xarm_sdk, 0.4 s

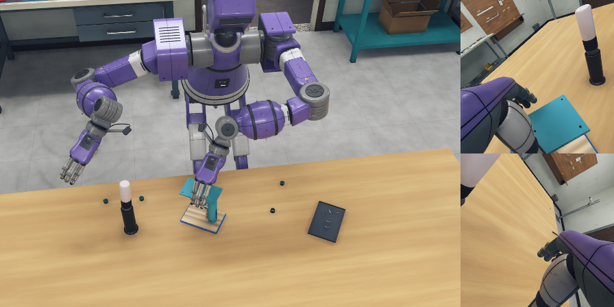R 391 -513 188, -18 -38 -91, 88 -48 3, 96, tips 15 -12 123, 21 105 125, 4 106 125, -13 106 122. L 503 -137 149, -2 -10 -99, -85 53 -4, 96, tips 15 12 123, 21 -106 124, 4 -106 125, -13 -107 122. Base. Camera 1502 -246 1362, -68 13 -72, 17 99 3
right.set_servo_cartesian([390.9, -513.2, 187.7, 178.1, 24.8, 60.5])
right.set_gripper_position(850)
right.move_thumb(15.2, -12.0, 123.1)
right.move_index(20.9, 104.6, 124.6)
right.move_middle(4.1, 106.4, 125.2)
right.move_ring(-12.7, 106.5, 121.6)
left.set_servo_cartesian([503.2, -136.6, 149.4, -178.0, -5.8, -122.1])
left.set_gripper_position(850)
left.move_thumb(14.6, 12.0, 123.0)
left.move_index(21.3, -105.6, 124.3)
left.move_middle(3.8, -105.8, 125.4)
left.move_ring(-12.8, -106.6, 121.9)
base.move(0.0, 0.0, 0.0)

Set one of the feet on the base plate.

right.set_servo_cartesian([390.8, -513.2, 187.8, 178.1, 24.8, 60.5])
right.move_thumb(15.1, -12.0, 123.1)
right.move_index(21.0, 105.9, 124.4)
right.move_middle(4.2, 105.9, 125.0)
right.move_ring(-12.7, 106.6, 121.6)
left.set_servo_cartesian([504.3, -135.2, 176.7, -178.1, -5.8, -122.0])
left.move_thumb(14.6, 12.0, 123.1)
left.move_index(21.2, -105.3, 124.3)
left.move_middle(3.9, -106.0, 125.4)
left.move_ring(-12.8, -106.6, 122.0)
base.move(0.1, -0.2, 0.0)
